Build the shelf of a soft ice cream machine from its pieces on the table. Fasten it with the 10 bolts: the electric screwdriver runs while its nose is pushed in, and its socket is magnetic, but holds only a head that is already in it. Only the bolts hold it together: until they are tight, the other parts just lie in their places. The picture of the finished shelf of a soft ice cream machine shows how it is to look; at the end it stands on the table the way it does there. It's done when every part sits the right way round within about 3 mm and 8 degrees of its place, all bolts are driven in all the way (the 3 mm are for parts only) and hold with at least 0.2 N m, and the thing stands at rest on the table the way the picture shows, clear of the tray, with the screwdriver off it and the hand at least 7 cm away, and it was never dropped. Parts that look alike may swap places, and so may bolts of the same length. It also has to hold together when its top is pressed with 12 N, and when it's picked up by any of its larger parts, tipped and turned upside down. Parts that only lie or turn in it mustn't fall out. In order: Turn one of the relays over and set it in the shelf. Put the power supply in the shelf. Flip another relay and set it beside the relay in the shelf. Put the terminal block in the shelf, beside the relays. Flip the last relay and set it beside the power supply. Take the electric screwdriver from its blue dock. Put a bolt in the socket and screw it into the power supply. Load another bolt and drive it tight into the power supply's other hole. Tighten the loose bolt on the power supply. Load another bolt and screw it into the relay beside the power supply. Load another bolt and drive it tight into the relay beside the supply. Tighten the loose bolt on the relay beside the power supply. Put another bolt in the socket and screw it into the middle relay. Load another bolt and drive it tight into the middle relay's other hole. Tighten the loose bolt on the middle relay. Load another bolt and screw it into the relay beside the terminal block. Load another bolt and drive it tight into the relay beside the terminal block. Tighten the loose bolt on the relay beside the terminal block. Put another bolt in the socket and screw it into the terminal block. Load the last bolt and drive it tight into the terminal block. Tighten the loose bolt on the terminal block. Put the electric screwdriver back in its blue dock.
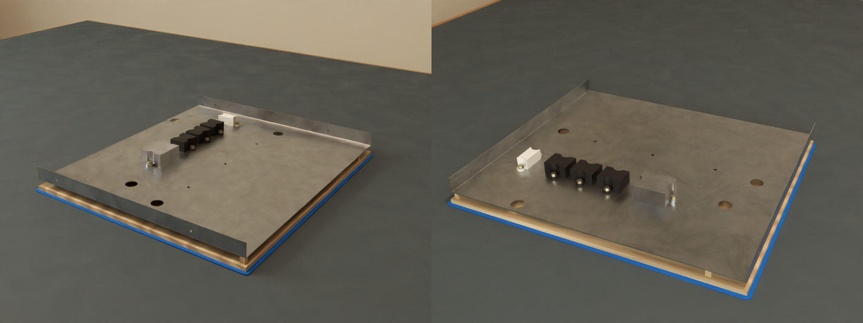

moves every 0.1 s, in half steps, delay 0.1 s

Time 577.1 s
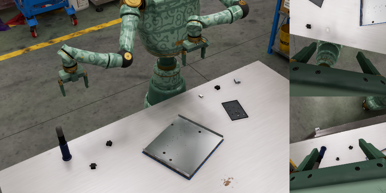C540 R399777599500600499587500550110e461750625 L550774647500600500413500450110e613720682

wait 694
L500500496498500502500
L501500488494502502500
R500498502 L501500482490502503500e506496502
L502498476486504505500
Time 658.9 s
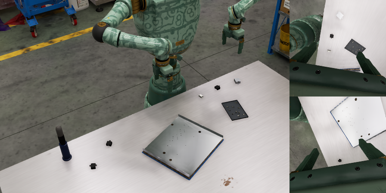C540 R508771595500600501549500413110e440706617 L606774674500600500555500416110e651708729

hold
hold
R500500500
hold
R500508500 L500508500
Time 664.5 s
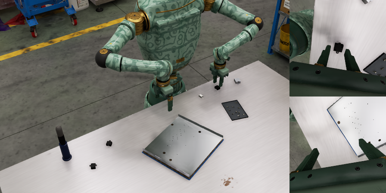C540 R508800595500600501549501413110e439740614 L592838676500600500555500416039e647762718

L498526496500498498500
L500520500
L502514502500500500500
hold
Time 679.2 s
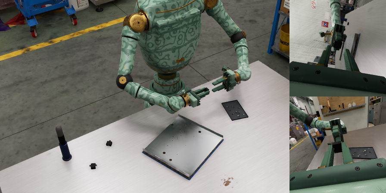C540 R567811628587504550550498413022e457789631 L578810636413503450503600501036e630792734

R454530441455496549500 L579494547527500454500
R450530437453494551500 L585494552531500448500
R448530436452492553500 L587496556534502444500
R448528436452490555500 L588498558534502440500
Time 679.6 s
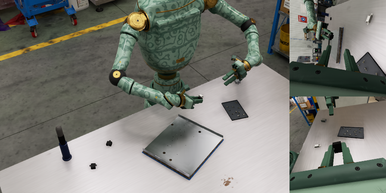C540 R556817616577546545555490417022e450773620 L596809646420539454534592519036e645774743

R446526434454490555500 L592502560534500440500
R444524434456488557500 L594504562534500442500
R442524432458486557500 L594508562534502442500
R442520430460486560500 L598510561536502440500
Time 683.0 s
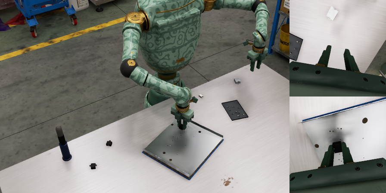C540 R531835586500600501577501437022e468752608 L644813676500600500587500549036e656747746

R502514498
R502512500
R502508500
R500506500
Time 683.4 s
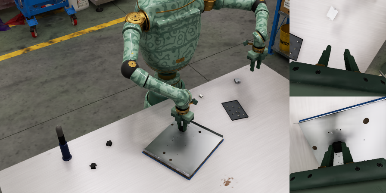C540 R531838585501600501577500436022e469754608 L644813676500600500587500549036e656747746

R498506500
R498506502
R500506502
R498506502
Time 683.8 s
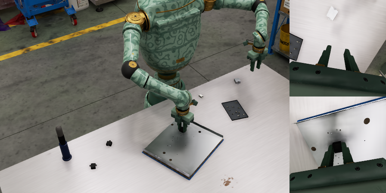C540 R532839585501600501577500437022e469755608 L644813676500600500587500549036e656747746

hold
hold
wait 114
R498506502500500500515
R498504500500500500505
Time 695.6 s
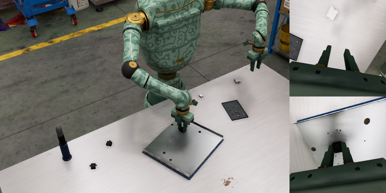C540 R532840585501600501577500437022e469755608 L644813676500600500587500549036e656747746

R500498500500500500495
R500488500
R498474500500500500496
R490454501
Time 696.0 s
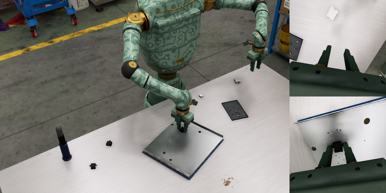C540 R531838585501600501577500437031e469755608 L644813675500600500587500549036e656747746

R480436505
R457436513
R435444520500500500500
R420452521 L498498502
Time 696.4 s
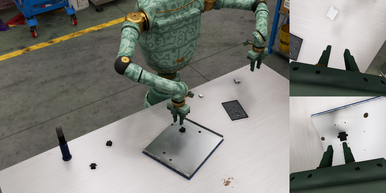C540 R525826587501600500577499437027e461748607 L644813676500600500587500549036e656747746

R416456521
R418460521
R425462519
R443468514
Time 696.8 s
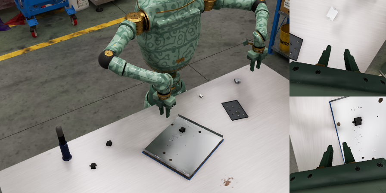C540 R507816592501600500577499437027e443741612 L644813676500600500587500549036e656747746

R463480512
R482490507
hold
hold
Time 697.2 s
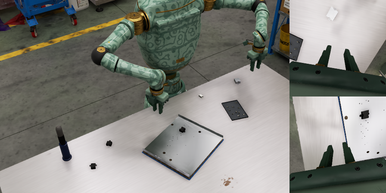C540 R500812594501600500577499437027e434738616 L644813676500600500587500549036e656747746

hold
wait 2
B500498500
B500492500
B500484500
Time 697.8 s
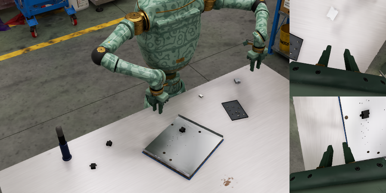C540 R500812593501600500577500437027e434738616 L643813675500600500587500549036e656747746

B500477501
B500470501
B500463500
B500457500
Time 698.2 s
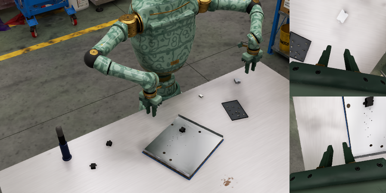C540 R490812588501600500577500437027e426738611 L633813670500600500587500549036e647747742

B500452501
B500448501
B500445501
B500442501
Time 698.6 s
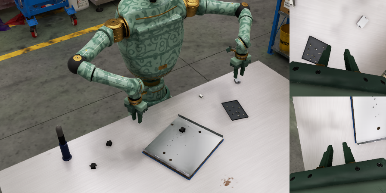C540 R472812577501600500578500437027e408738600 L614813659500600500587500549036e629747731

B500441501
B500441501
B500442501
B500445501
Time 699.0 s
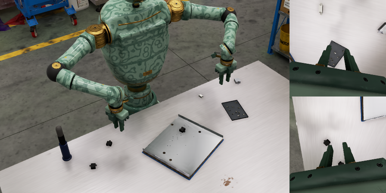C540 R449812563501600501578500437027e386738587 L592813646500600500587500550036e607747719

B500448501
B500452500
B500458500
B500464501
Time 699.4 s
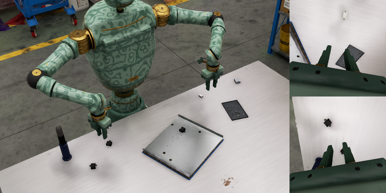C540 R430812552501600501578500437027e366738575 L573813635500600500587500550036e587747707

B500470501
B500477500
B500484500
hold
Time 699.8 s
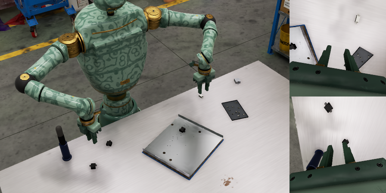C540 R420812546501600501578500437027e355738568 L562813629500600500587500550036e575747701

hold
hold
hold
hold
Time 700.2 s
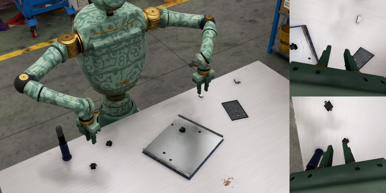C540 R420812546501600500578500437027e353738567 L562813629500600500587500550036e574747700

hold
hold
hold
hold
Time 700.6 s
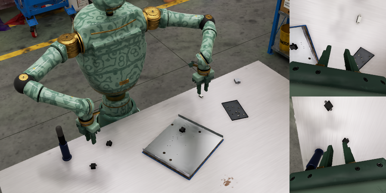C540 R420812546501600500578500437027e353738567 L562813629500600500587500550036e574747700

hold
hold
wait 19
L502500504500500500506
L511500513500502500500
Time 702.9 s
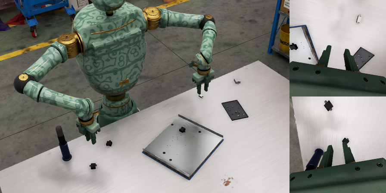C540 R420812546501600500578500437027e353738568 L562813629500600500587500550036e574747700

L526498526500506500500
L549500545500508500500
L566502560500510500500
L572502569500512500500
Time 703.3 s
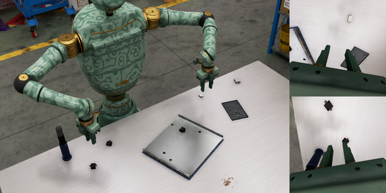C540 R420812546501600501578500437027e353738568 L570813637500600500589500546042e573745706

L571504571500514500500
L571508573500514500500
L571512573500512500500
L571514571500512498500
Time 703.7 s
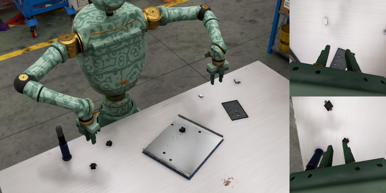C540 R420812546501600501578500437027e353738568 L586815652500600500593500536042e571741719

L572518569500514498500
L572522569500514500500
L571524571500512500500
L570528571500512498500
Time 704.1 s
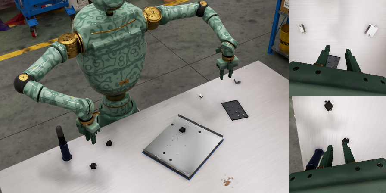C540 R420812546501600501578500437027e353738568 L602819667500600500596500527042e569738726

L570532569502514498500
L572534569502514498500
L566536564500512500500
L553546552500510500500
